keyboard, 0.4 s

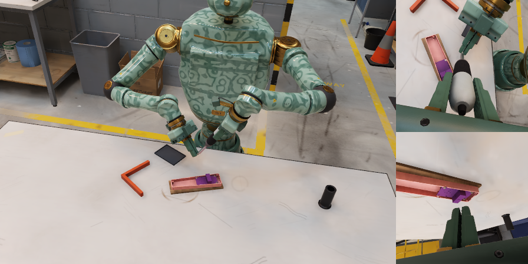R 27 873 1003, 52 74 -42, 63 0 78, 2. L 107 720 937, -38 87 32, 41 -15 90, 30. Base. Camera 1739, 3 61 79, 100 -5 0

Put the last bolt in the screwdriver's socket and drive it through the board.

R> z3 L> a3 f7 w3 x30
